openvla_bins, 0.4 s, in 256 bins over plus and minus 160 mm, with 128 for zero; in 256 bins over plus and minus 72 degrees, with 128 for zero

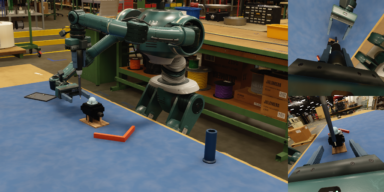R -299 9 1744, 66 35 -66, -74 19 -65, 84. L -289 -140 1688, -1 95 31, 66 -22 71, 34. Base. Camera 1377, 2 -95 -30

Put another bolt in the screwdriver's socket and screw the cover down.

134 135 123 128 128 128 194 138 123 95 128 128 128 0 128 128 128
